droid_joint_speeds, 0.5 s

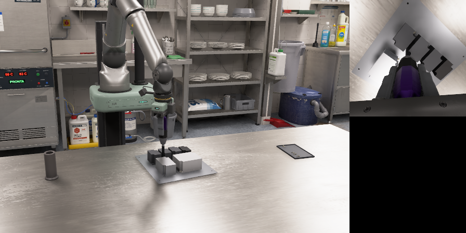R joints 5 39 21 111 -20 35 -21, 504 104 145, -3 2 -100, -77 64 4, 31. Torso joints 584. Base. Camera 1755 -285 595, -90 31 -29, 32 95 2

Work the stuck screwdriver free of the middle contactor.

[0.05, 0.02, 0.03, -0.02, 0.03, 0.02, -0.05, 0.81, 0.000, 0.000, 0.000, 0.000]
